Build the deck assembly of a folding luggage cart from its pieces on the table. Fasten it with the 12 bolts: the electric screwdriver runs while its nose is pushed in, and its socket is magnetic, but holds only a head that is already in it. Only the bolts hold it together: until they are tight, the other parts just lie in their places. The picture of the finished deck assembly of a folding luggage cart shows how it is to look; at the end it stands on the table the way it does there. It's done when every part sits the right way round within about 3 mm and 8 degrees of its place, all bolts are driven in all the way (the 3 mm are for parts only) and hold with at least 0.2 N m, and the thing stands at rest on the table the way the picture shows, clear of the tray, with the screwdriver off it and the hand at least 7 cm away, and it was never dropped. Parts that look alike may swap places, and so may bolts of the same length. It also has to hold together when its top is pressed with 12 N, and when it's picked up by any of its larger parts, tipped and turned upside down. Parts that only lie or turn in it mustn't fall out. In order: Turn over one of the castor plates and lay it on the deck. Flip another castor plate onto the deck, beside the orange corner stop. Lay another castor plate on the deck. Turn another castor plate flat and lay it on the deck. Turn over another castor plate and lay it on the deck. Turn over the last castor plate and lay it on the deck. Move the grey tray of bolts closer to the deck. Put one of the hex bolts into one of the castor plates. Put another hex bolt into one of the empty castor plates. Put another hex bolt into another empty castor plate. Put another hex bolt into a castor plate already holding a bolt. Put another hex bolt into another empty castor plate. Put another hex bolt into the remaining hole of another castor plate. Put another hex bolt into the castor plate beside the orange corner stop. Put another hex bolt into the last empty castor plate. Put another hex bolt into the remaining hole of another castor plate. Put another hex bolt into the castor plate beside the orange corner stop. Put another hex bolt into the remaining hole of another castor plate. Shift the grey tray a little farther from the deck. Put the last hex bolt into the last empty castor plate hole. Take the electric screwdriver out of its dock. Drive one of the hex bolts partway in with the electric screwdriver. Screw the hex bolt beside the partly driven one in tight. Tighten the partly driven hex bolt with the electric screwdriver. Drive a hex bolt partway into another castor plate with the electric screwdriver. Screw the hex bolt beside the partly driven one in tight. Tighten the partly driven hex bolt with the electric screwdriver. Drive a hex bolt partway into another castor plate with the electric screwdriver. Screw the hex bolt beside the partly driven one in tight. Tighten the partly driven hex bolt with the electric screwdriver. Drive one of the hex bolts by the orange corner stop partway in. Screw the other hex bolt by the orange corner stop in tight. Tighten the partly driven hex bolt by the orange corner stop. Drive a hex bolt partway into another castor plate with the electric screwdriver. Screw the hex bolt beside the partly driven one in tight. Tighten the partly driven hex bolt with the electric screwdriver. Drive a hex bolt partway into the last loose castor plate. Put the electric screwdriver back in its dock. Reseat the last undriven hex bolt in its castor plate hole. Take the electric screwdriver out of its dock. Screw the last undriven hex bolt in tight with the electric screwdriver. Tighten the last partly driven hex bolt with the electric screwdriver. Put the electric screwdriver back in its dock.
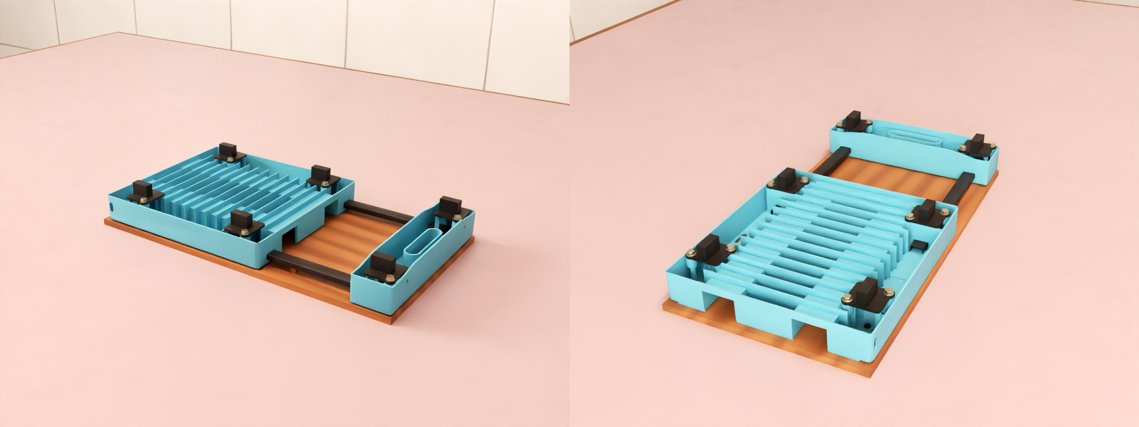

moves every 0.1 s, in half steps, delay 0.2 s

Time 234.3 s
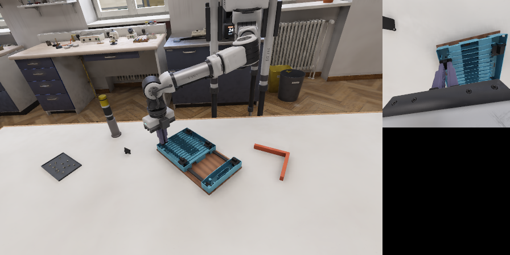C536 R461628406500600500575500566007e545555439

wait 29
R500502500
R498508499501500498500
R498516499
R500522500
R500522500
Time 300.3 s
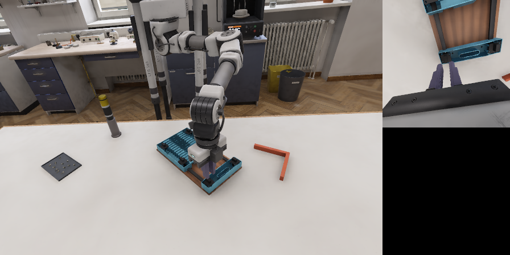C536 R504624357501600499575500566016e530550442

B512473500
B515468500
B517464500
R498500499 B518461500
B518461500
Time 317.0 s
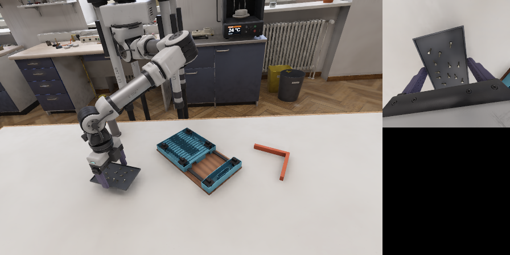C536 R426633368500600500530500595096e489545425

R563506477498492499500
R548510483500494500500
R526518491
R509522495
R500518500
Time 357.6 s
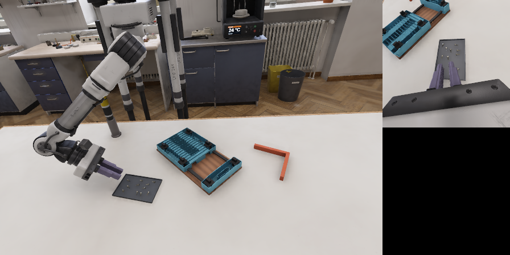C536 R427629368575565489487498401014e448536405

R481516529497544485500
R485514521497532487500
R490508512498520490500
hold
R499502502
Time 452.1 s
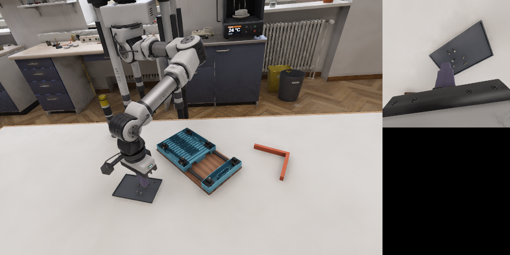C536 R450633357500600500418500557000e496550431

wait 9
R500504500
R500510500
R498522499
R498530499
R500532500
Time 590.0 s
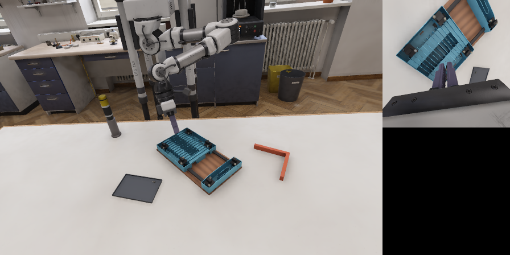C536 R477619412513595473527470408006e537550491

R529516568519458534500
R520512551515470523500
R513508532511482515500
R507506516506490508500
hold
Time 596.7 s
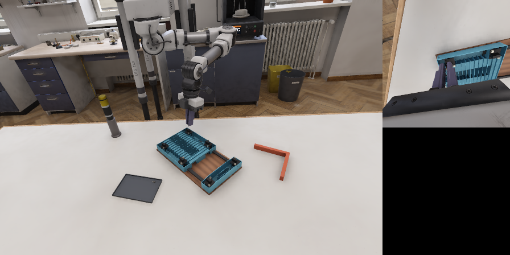C536 R488629432488599489566500425006e538560518

R500514500
R500506500
R500504500499502502500
R500504500
R500504500500500500500
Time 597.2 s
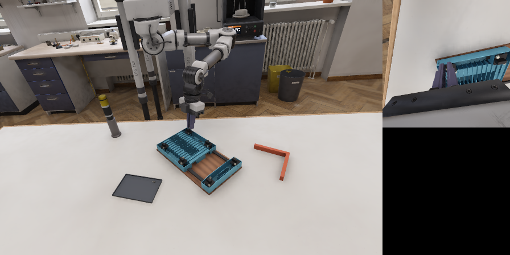C536 R488632432487599489566500425006e538562518

hold
hold
hold
hold
hold
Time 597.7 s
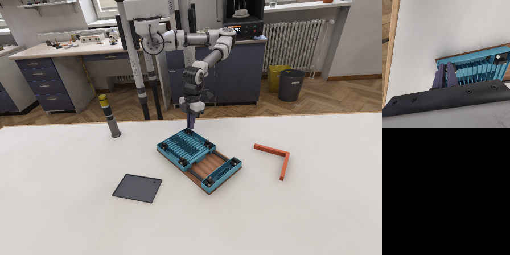C536 R488632432487599489566500425006e538562518

hold
hold
hold
hold
hold
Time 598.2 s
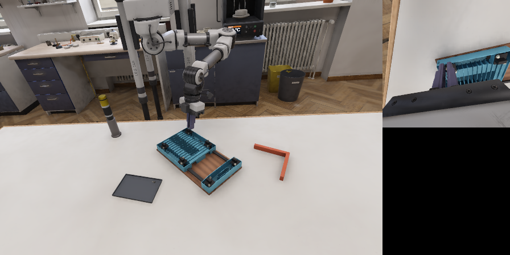C536 R488632432487599489566500425006e538562518

hold
hold
R498502499
hold
R498502499
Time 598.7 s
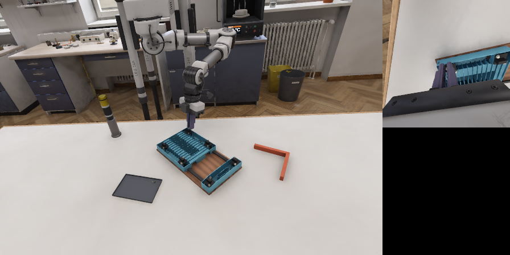C536 R488632432487599489566500425006e538562518

R498502499
hold
hold
hold
hold
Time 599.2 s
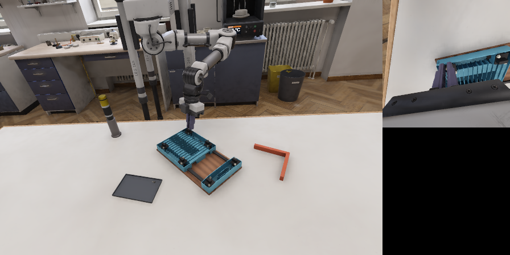C536 R487633432487599489566500425006e538562517

hold
hold
hold
hold
hold
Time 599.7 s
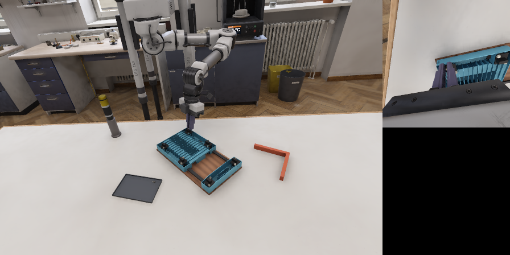C536 R487633432487599489566500425006e538562517

hold
R500502500
hold
R500504500
R500502500500500500514
R500502500500500500504
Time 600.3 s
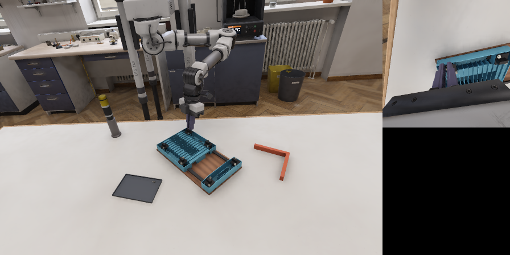C536 R487633432487599489566500425006e538562517

R500500500
hold
hold
hold
hold
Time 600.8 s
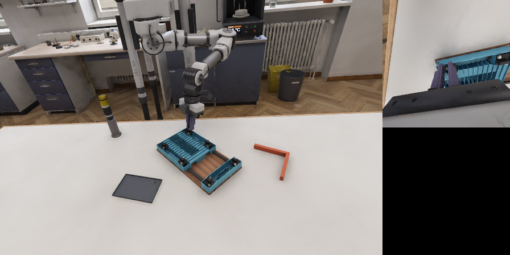C536 R487633432487599489566500425010e538562517

hold
hold
hold
hold
hold
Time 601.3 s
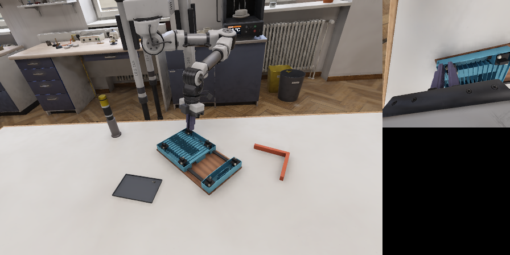C536 R487633432487599489566500425010e538562517

hold
hold
hold
hold
hold
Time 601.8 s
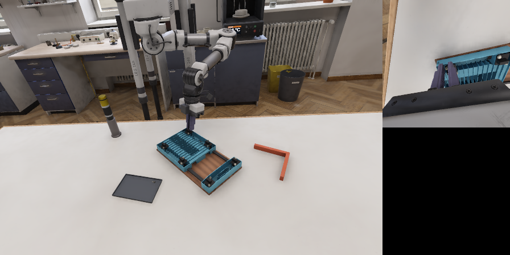C536 R487633432487599489566500425010e538562517

hold
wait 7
R500496500
R500488500
R498476496500500500490
R493464484500502500500
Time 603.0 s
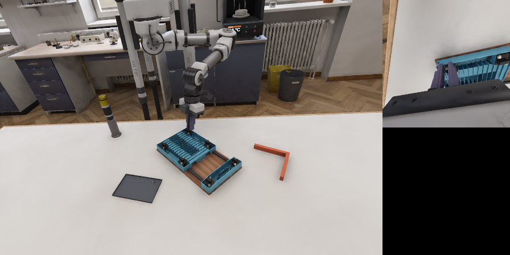C536 R487633432487599489566500425010e538562517

R483460467500510497500
R471470442501522493500
R459484421502532491500
R451494409502538491500
R449500408502538491500
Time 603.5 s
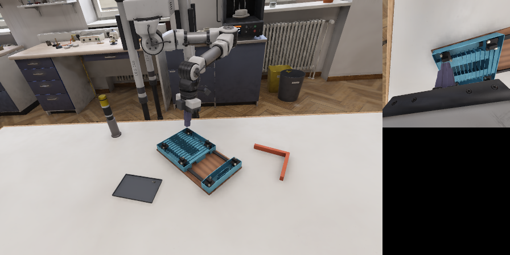C536 R483625423489599491557498418000e538557500

R449504408501536493500
R451510409501534493500
R452514411501534493500
R452516411501534493500
R451516409502532494500
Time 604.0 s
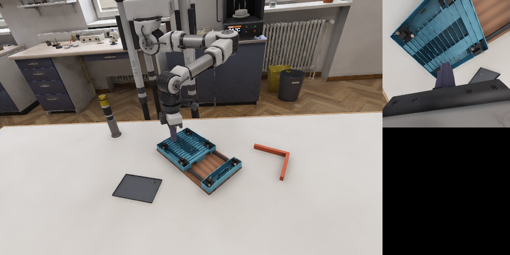C536 R469626399494600496527497404000e529556467

R454518412502530494500e436514408
R459518421502528494500
R466518435501524496500
R477514452500516497500
R488510471498510499500
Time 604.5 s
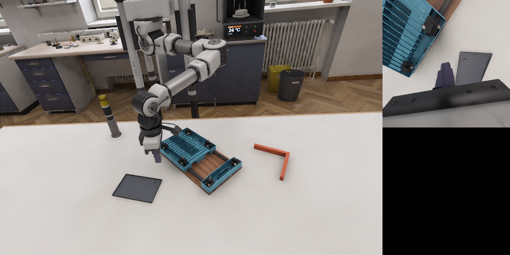C536 R457630376499600500499500400000e513559444

hold
hold
hold
hold
hold
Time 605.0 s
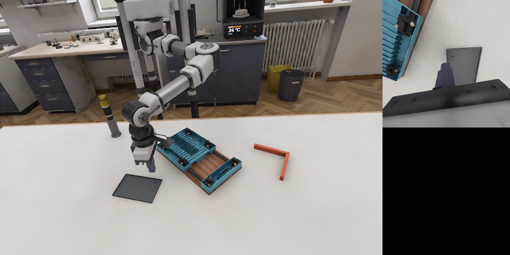C536 R455632371500600500492500400000e511559441

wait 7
R498502499
R498508499
R501516498
R503526500
R503530500
R501530498
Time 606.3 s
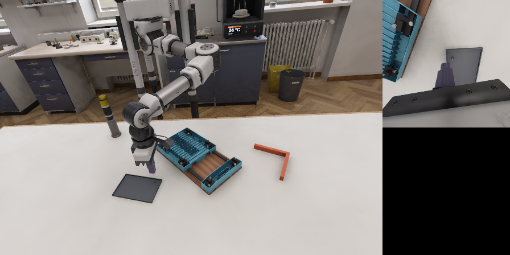C536 R455634371500600499492499400000e510561441

R501526498
R500518500500498500500
R500508500
hold
R500502497
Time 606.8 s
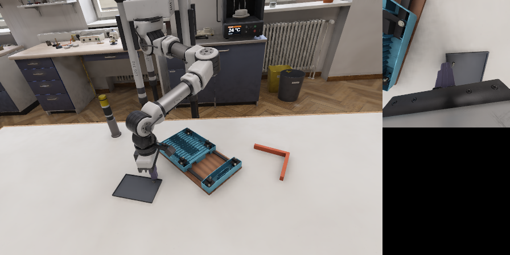C536 R455640371500600500493500400000e510564441

R501502493
R499500489
R499498489
R498500490
R499500489
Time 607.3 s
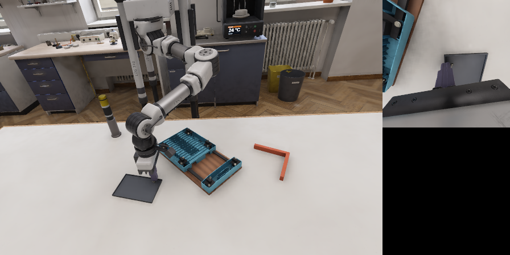C536 R455641369500600500493500400000e508564440

R499500489
hold
R500496497
R500490500
R500480500
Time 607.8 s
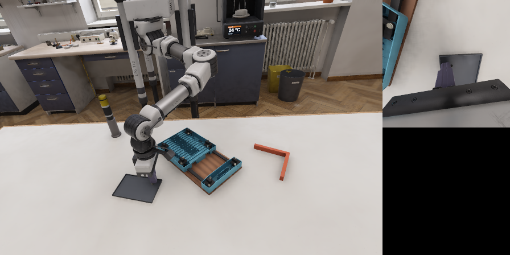C536 R455641367500600500493500400000e507564439

R500466500
R500454500
R502446501
R502448501
R500460500
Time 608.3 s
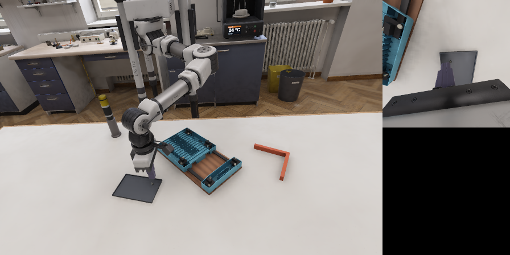C536 R455632367500600499493499400000e508559439

R500476500
hold
hold
hold
hold
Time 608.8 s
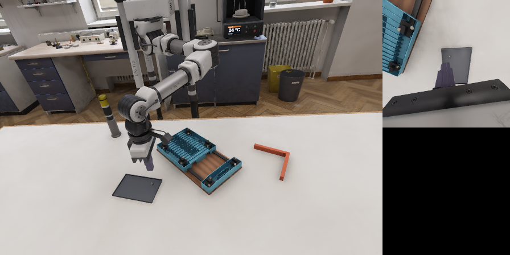C536 R455625367500600499493499400000e509556440

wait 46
R500498500500500500540
R498492499500502500540
R493486496500502500540
R476486491500508500540
R460490485500516500540
R450500482501520498540
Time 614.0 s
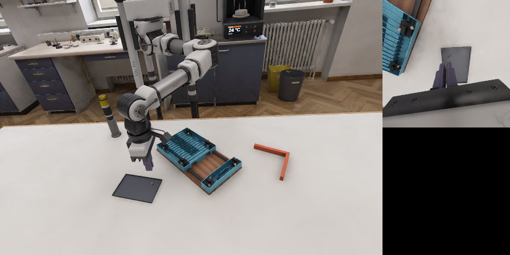C536 R454623367500600499492499400019e507555438

R447508482501520498540
R458510485500514500540
R474506491499508502540
R487504497500504500526
R496502499500502500500
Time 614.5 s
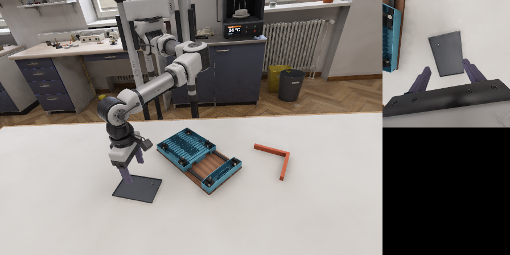C536 R442624362500600500477500403091e499555432

hold
hold
hold
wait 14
R500504500
R500512500
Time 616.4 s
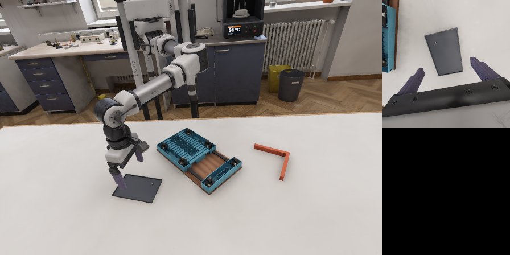C536 R441624362500600500475500403110e498556431

R500526500
R500540500
R501550498
R501554498
R500550500
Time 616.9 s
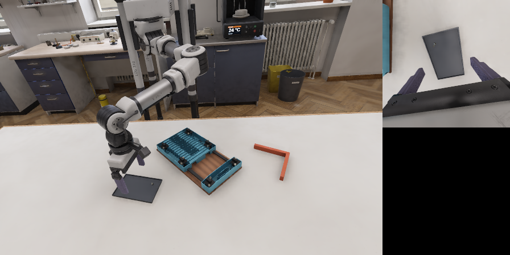C536 R441632362500600500475500403110e498560431

R500540500
R500530500
R500518500
R500508500
R500504500
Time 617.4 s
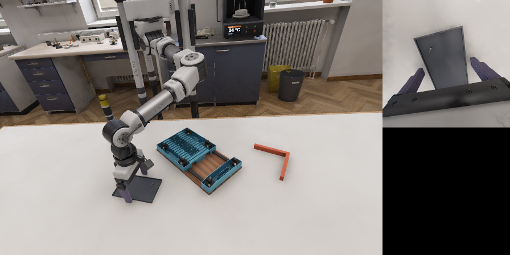C536 R441642362500600500475500403110e497564431

hold
R500500500500500500460
R500500500500500500460
R502500501500500500460
hold
R500500500500500500460
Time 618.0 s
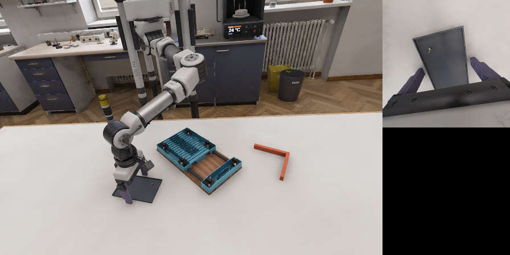C536 R441642362500600500475500403103e497565431

R500500500500500500490
R500500500500500500490
R500500500500500500490
hold
hold
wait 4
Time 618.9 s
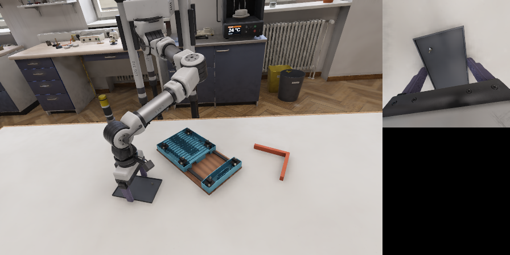C536 R441642362500600500475500403096e497565431

hold
hold
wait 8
R500496500
R500490500
R499478502500498500500
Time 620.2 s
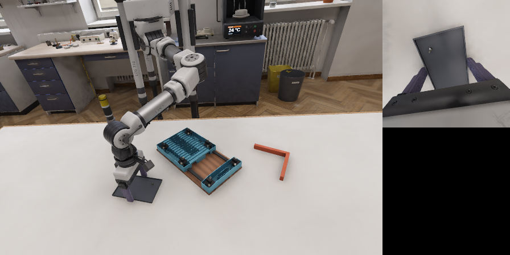C536 R441642362500600500475500403096e497565431

R489460509500492500500
R479448522500482500500e509484505
R462460539500470500500
R453482550500462500500
R453498550500464500500
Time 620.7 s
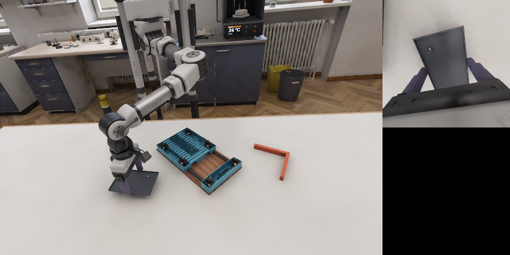C536 R437635367500600500489500401096e498562432

R463508542500470500500
R479518525500484500500
R492524509
R499520502500500500500
R499514502
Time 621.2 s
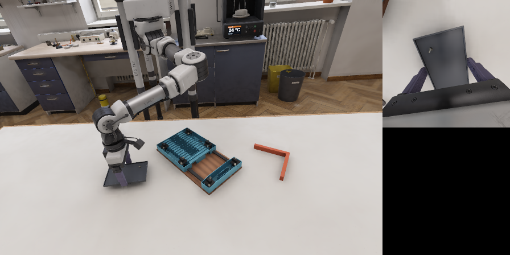C536 R429639375500600500510500400096e498564432

R500506500
R502502501
hold
hold
hold
hold
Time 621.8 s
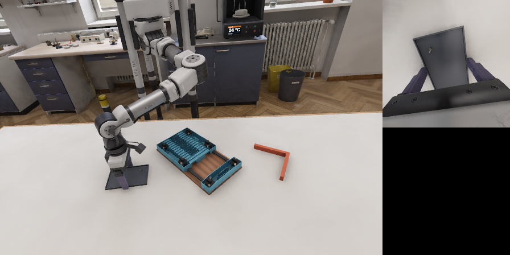C536 R429642375500600500510500400096e497566432

hold
R500498500
hold
R500502500500500500514
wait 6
R500494500
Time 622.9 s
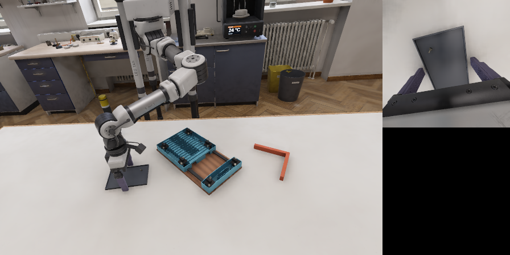C536 R429642375500600500510500400110e497566432

R500488500
R502480501
R502472501
R500458500
R498448499
R498442499
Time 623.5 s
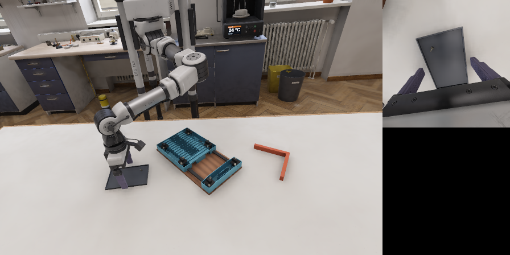C536 R429637375500600500510500400110e498563432

R500448500
R500462500
R500478500
R500490500
hold
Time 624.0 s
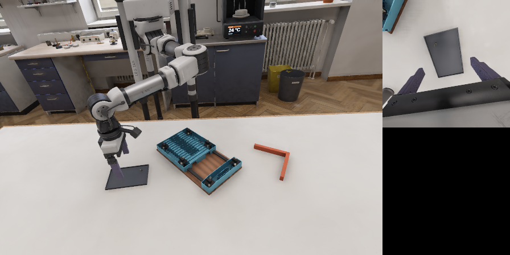C536 R429625375500600500510500400110e499557432

hold
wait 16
R500500500500500500460
R503496500502504501460
R504492501502510501460
R506492500502522504460
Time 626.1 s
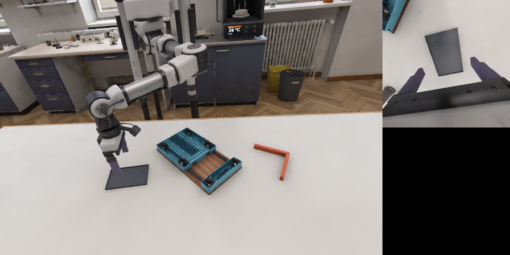C536 R429624375500600500510500400108e499556432

R506494500504538508460
R507498501507552511460
R509500502507562514460
R508502499506566515471
R508504499503566515500
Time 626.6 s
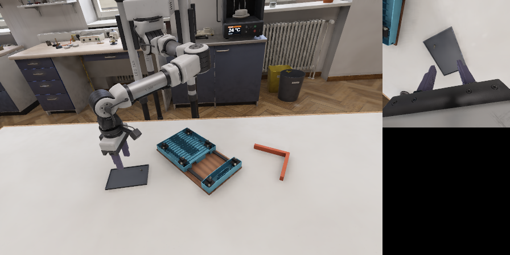C536 R431623376494600505477503403036e501558433

R507504501501566517500
R510504501500566518500
R510504501499566520500
R510504501498566522500
R510504501496566523500
